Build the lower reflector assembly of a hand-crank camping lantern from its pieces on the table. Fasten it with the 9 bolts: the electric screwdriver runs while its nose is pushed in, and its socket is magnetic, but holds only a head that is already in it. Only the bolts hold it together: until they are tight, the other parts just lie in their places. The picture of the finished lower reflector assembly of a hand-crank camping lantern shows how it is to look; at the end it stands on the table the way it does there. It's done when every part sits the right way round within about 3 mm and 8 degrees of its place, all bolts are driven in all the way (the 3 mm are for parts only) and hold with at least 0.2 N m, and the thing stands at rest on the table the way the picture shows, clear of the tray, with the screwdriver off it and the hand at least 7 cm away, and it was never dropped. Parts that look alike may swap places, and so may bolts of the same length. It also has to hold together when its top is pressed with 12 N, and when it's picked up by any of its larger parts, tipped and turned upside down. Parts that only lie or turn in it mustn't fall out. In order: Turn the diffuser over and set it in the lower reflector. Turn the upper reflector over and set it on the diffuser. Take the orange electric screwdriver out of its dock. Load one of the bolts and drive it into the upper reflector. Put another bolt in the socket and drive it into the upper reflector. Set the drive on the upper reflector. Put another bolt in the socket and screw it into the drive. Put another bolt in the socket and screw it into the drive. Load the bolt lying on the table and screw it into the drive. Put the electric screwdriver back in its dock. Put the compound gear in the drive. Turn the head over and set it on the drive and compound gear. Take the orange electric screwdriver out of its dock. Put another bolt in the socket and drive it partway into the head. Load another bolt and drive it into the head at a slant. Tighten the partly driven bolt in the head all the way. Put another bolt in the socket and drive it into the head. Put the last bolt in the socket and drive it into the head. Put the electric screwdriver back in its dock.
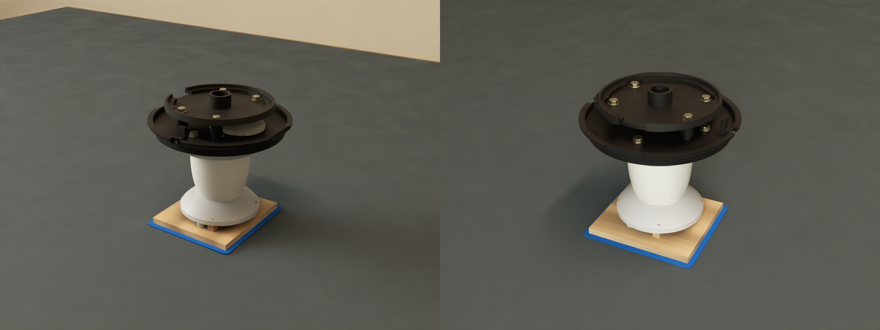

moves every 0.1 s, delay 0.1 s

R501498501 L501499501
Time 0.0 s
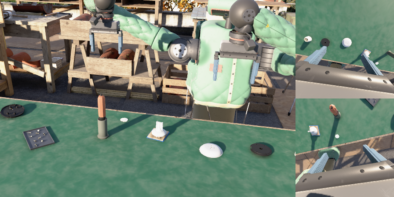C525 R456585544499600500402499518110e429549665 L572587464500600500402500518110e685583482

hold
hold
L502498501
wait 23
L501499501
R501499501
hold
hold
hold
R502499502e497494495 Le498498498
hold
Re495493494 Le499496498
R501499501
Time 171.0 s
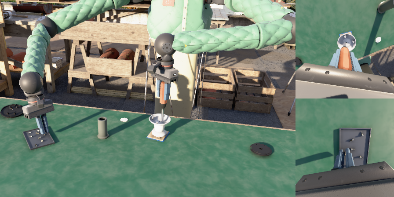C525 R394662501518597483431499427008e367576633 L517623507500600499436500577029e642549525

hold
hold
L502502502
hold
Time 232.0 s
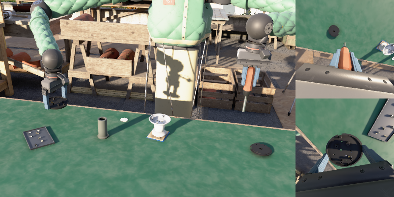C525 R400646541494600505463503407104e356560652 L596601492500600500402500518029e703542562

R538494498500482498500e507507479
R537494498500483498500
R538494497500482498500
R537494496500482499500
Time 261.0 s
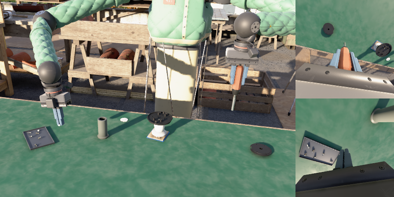C525 R419647496516597483596481482002e367567624 L581600495500600500401500511029e693545553

R533487507485492496500 L448498508499493500500
R533488508485492496500 L448496508499494500500
R533487508484492497500 L448495509500494500500
R533487508484493497500 L447496508500493501500e454507471
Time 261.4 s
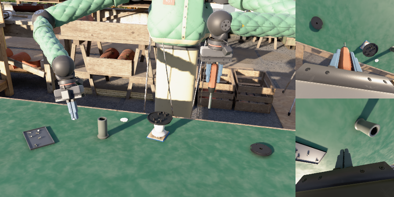C525 R433641499524590463597474499002e364568632 L558600498501600499400501501029e677548541

R534488507484493498500 L447497508500493501500
R535490507484493499500 L447498507500493500500
R536491507484493499500 L447499506500493500500
R536492507484493499500 L448499506499494501500e449506479
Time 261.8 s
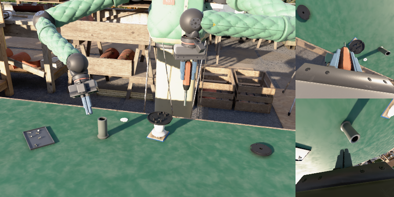C525 R448637502530579446595474515002e364571637 L534600501501600500400501490029e656550530

R535492508483494499500 L448499507499494501500
R536493508483495500500 L447498508500493501500
R536494508483495501500 L447498509500493500500
R535495508483495501500 L450498509499494500500e448503488
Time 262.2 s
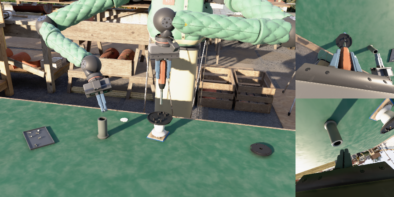C525 R463635505535564431594480529002e366579641 L511600504501600499402501480029e635553524

R536497509483495501500 L453499509499495501500
R537498509483496501500 L461499509500496501500
R535500509483497502500 L472501508500497500500
R532500509484497502500 L483501505
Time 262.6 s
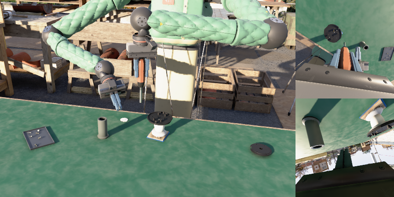C525 R478634508538545420592491539002e373595646 L493601508501600499403500474029e618554521

R528500508486498501500 L492501503
R521499506490499501500 L497500501
R513499504494499501500
R507499503497499500500 L501498501500499500500
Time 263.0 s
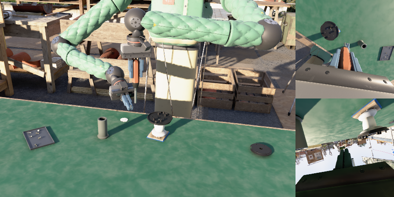C525 R487635511540533414591499542002e380607651 L490602508501600499403500474029e615554521

hold
hold
hold
hold
hold
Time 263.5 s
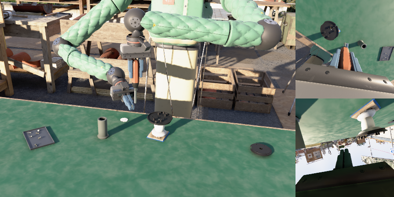C525 R487635511540533414591499542002e381608652 L490602508501600499404500473029e615555521

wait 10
L500498501
L498499501
L498499502
L498499502
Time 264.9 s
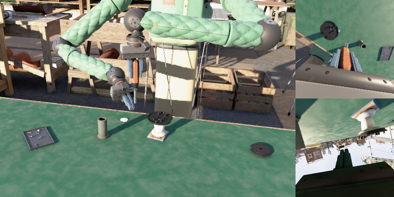C525 R487635511540533414591499542002e381608651 L489602509501600499404500473029e614555521

L497500502
L497500502
L497500502e493500499
L498501502
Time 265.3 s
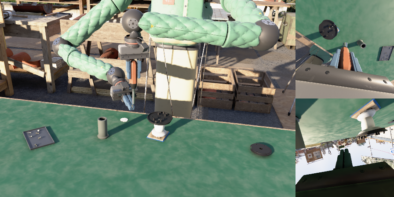C525 R487635511540533414591499542002e381608651 L487603509501600499404500473029e612555521

L498501502
L499501501
L501502501
L501502501
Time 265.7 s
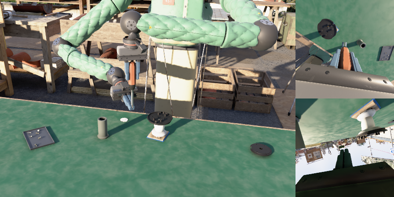C525 R487635511540533414591499542002e380608651 L486605509501600499404500473029e612556521

L501498501
R501497501
hold
L502498501
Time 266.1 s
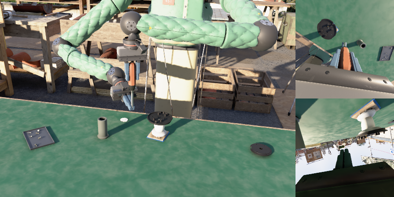C525 R487635511540533414591499542002e380608651 L486605509501600499404500473029e612556521

hold
hold
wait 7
L502498501
L503499501
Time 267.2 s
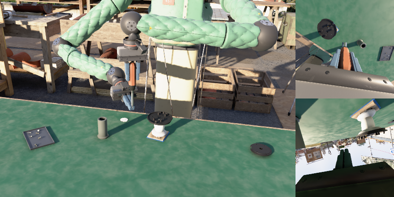C525 R487635511540533414591499542002e380608651 L487605509501600499404500473029e612556521

L503499502
L502498503
L500498502
L499498500
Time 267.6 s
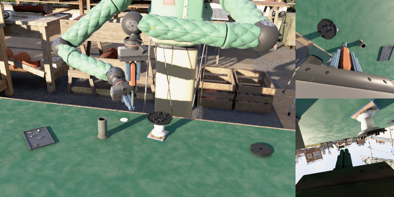C525 R487635511540533414591499542002e380608651 L487605509500600498404500473029e612556521

L500499499
L502499499
hold
L503498501
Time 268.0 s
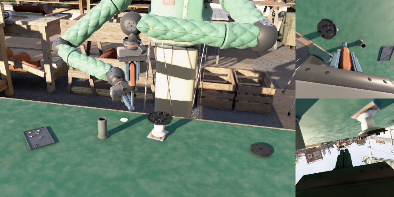C525 R487635511540533414591499542002e380608651 L487605509501600500404500473029e612556521

L502498502
L501498503
L500498502499505500500
L499499500500513500500
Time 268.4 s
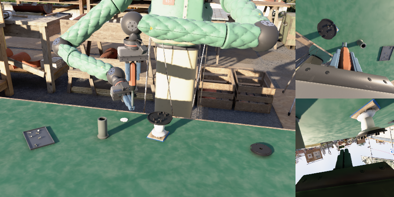C525 R487635511540533414591499542002e380608651 L487605509500600498403500474029e612556521

L500499499500518500500
L501498500500519500500
L502498501499519501500
L502498502499519501500
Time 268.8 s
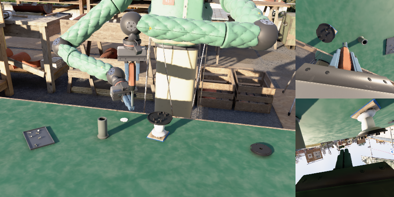C525 R487635511540533414591499542002e380608651 L486605509500600499400500500029e612555521

L502498502500519500500e497496499
L501499502500519500500
L500499501500519500500
L499498500500519500500
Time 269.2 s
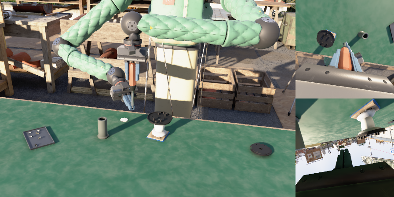C525 R487635511540533414591499542002e380608651 L486605509499600499404500529029e612553520

L500497500500519500500
L501497501499518500500
L502497502499519501500e498495499
L502497502500519500500
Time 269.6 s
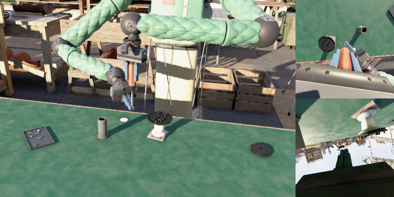C525 R487635511540533414591499542001e381608651 L485605509500600499416500555029e612551520

L501497502500519500500
L501498501500518500500
L501498501500514500500
hold
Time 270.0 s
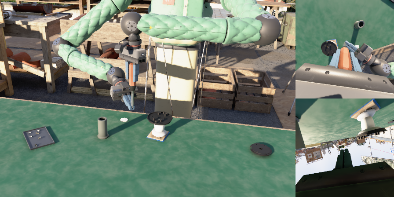C525 R487635511540533414591499542002e381608651 L485605510499600499435500576029e612550520

hold
hold
hold
hold
L501497501
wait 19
L501497500
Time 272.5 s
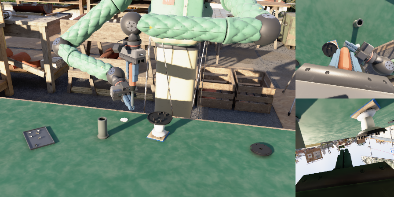C525 R487635511540532414591499542002e381608652 L485605510499600499437500577029e612550520

hold
hold
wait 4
R501499501500500500514
R501499501500500500510
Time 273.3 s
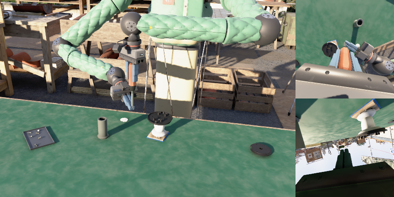C525 R487635511540532414591499542002e381608652 L485605510499600500437500577029e612550520

hold
hold
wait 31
R501499501 L502497501
R500500504 L502494502
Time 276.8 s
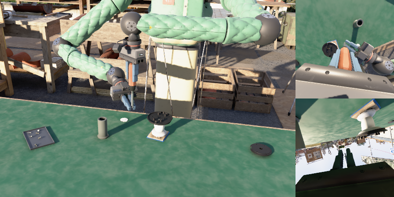C525 R487635511540532414591499542012e381608652 L485605510499600499437500577029e612549520

R498500507 L502492502
R493500509502501499500 L506490502
R488501510504501498503 L513491502
R482499508507502497500 L525496503
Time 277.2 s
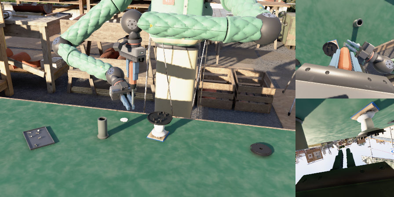C525 R484636514540534415591497541012e378605655 L487602510499600499437500577029e615548520

R477498504511503495500 L535502504e530503504
R473496500514504493494 L540509505
R471496498515505493500 L538514505
R469496497516506493500 L529516504501500500500
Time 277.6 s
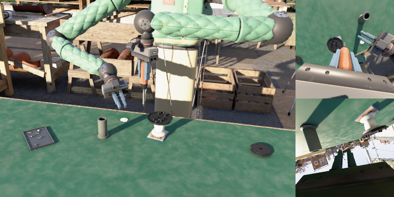C525 R474635515539545419592483535015e369591653 L501605511499600499437500577029e630550522

R470499498516506493500 L517515502
R468499497516506494500 L507511502
R468500497515507494500e490475491 L502506501
R470500498515507494500 Le497500499
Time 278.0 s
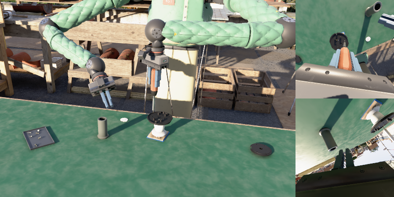C525 R459635513537559428592466520008e362578651 L507612512499600500437500577029e634553523

R471501498515507495500 L502499501
R469500497515508495500
R469503498515509495500
R469503498515509496500
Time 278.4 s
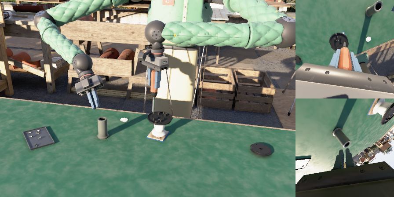C525 R445636511535570438589455500008e359569650 L508613512499600500437500577029e635553523

R470503498515509497500
R469503498515510497500
R469504499514511497500
R470504498514511498500
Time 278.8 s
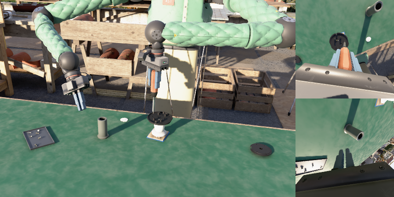C525 R431639510531581451585453476008e358565649 L507613512499600500437500577029e635553523

R470505498514511499500
R470505497514511499500
R469505497514511499500
R469506498513512500500
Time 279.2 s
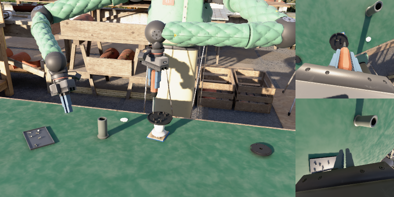C525 R417642509527589464577458453008e359565645 L508612512499600500437500577029e635553523

R469506498513512501500
R468507498513512501500
R469508498513512501500
R469510498513513502500
